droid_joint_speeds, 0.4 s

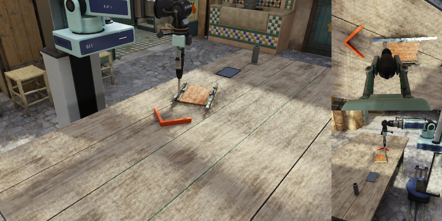R joints -14 91 30 30 0 -91 -10, 553 125 193, 0 1 -100, -41 91 1, 37. Torso joints 680. Base. Camera 1292 -750 610, -60 63 -50, 73 68 0

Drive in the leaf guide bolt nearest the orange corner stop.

[0.00, -0.01, 0.000, 0.000, 0.00, 0.01, 0.00, 1.00, 0.000, 0.000, 0.000, 0.000]
